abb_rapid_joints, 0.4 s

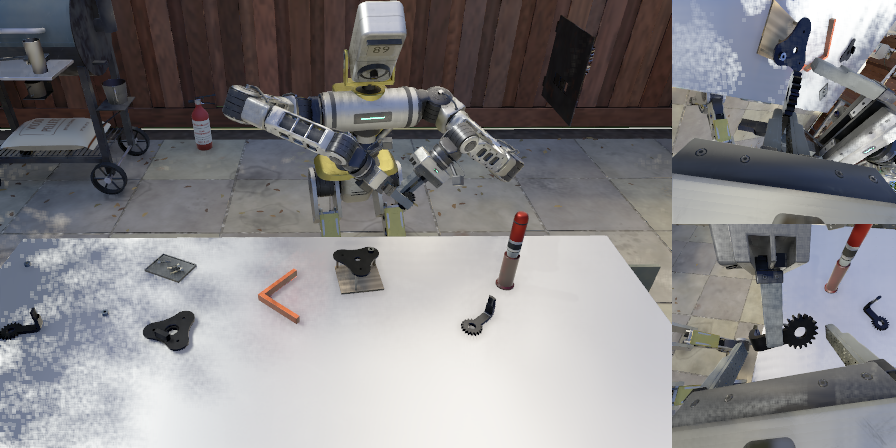R joints 123 36 -120 102 -28 43 -65, 438 -11 960, -1 72 -70, 98 14 14, 110. L joints 67 30 -46 105 -85 83 78, 425 4 957, 0 -72 -69, 18 -68 71, 8. Torso joints 277. Base. Camera 1549 -380 1685, -80 15 -58, 18 98 1
T_ROB_R: MoveAbsJ [123.4,36.1,-119.7,101.5,-28.2,43.4,-65.2], vmax, fine, tool0;
T_ROB_R: g_MoveTo 110.0;
T_ROB_L: MoveAbsJ [67.1,29.6,-45.7,105.0,-84.5,82.6,78.1], vmax, fine, tool0;
T_ROB_L: g_MoveTo 7.8;
Set_torso [277.0];
Set_base [0.0,0.0,0.0];

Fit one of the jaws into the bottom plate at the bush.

T_ROB_R: MoveAbsJ [122.3,34.6,-119.7,101.5,-28.7,41.5,-64.8], vmax, fine, tool0;
T_ROB_L: MoveAbsJ [67.1,29.6,-45.6,105.1,-84.5,82.6,78.1], vmax, fine, tool0;
T_ROB_L: g_MoveTo 0.3;
Set_base [0.0,-0.1,0.0];
